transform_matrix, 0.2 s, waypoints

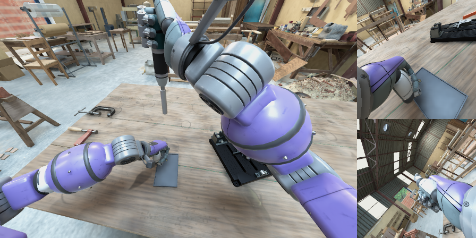R 435 162 513, 0 99 16, 99 -3 15, 0, tips 54 100 78, 22 36 60, 5 32 58, -12 29 54. L 438 124 26, -5 -20 -98, -96 27 0, 0, tips 18 -39 106, 19 -54 107, 7 -45 63, -11 -43 56. Base. Head 10 42. Camera 181 15 519, 73 13 -67, 18 -98 0
right matrix: -0.156 0.988 0.002 0.435 -0.160 -0.027 0.987 0.162 0.975 0.154 0.162 0.513; gripper: 0.000; thumb: 0.054 0.100 0.078; index: 0.022 0.036 0.060; middle: 0.005 0.032 0.058; ring: -0.012 0.029 0.054
left matrix: -0.268 -0.962 -0.053 0.438 -0.941 0.273 -0.202 0.124 0.209 -0.004 -0.978 0.026; gripper: 0.000; thumb: 0.018 -0.039 0.106; index: 0.019 -0.054 0.107; middle: 0.007 -0.045 0.063; ring: -0.011 -0.043 0.056
base: 0.000 0.000 0.000
head: 0.178 0.734

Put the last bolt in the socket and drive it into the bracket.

right matrix: -0.157 0.988 0.002 0.435 -0.155 -0.026 0.988 0.162 0.975 0.154 0.157 0.513; index: 0.022 0.038 0.060; middle: 0.005 0.036 0.056; ring: -0.011 0.032 0.051
left matrix: -0.268 -0.962 -0.053 0.438 -0.941 0.273 -0.201 0.124 0.208 -0.004 -0.978 0.026; thumb: 0.018 -0.042 0.104; index: 0.020 -0.050 0.105; ring: -0.011 -0.043 0.057
